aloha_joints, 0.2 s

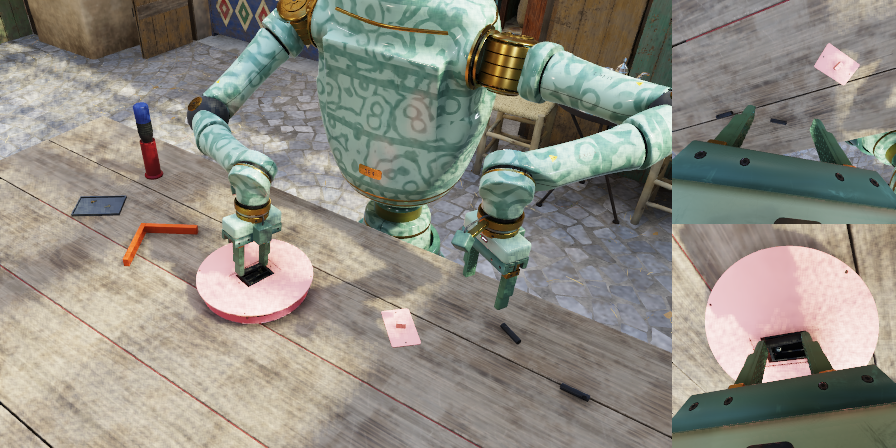R joints 60 21 -71 96 88 -116 28, 472 -81 53, 10 -3 -99, -97 23 -10, 48. L joints 113 79 -115 123 115 -95 42, 383 371 171, 1 0 -100, -50 -87 -1, 78. Torso joints 309. Base. Camera 1130 576 836, -66 -45 -60, -57 82 1
[1.965, 1.384, -2.016, 2.141, 1.999, -1.651, 0.731, 0.71, 1.044, 0.374, -1.235, 1.671, 1.534, -2.029, 0.489, 0.43, 0.309, 0.000, 0.000, 0.000]

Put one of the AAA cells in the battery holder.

[1.965, 1.386, -2.015, 2.139, 2.002, -1.648, 0.723, 0.71, 1.043, 0.375, -1.235, 1.673, 1.544, -2.030, 0.491, 0.34, 0.309, 0.000, 0.000, 0.000]
